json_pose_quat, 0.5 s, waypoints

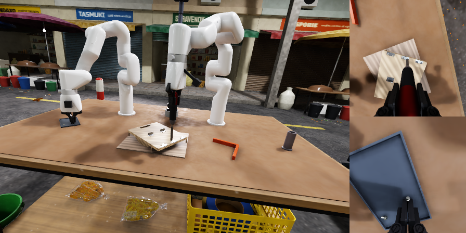R 343 -544 28, 5 2 -100, -39 92 0, 2. L 504 69 240, 1 0 -100, 93 -37 1, 30. Camera 1171 141 391, -94 -9 -32, -12 99 7
{"right": {"position": [0.343, -0.544, 0.028], "rotation": [0.025, -0.201, 0.979, 0.005], "gripper": 0.002}, "left": {"position": [0.504, 0.069, 0.240], "rotation": [0.003, 0.827, 0.562, 0.004], "gripper": 0.030}}

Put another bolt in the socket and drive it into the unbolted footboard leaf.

{"right": {"rotation": [0.026, -0.200, 0.979, 0.005], "gripper": 0.000}, "left": {"position": [0.503, 0.068, 0.234], "gripper": 0.015}}
